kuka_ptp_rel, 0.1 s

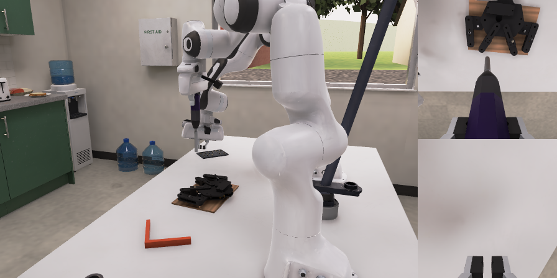R joints 5 19 -4 132 38 40 26, 560 -320 96, -7 37 -93, 84 52 14, 8. L joints 33 9 13 104 -2 68 46, 487 -63 356, 0 0 -100, 0 100 0, 34. Camera 17 1080 545, 33 -91 -26, -94 -34 -1

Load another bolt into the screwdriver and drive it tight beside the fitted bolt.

R: PTP_REL {A1 -0.34, A2 0.68, A3 -1.51, A4 -0.93, A5 -3.29, A6 -1.00, A7 -1.31}
R: GRIP(9.8)
L: PTP_REL {A1 0.45, A2 1.69, A3 0.19, A4 -2.27, A5 -0.43, A6 0.64, A7 0.69}
L: GRIP(23.9)
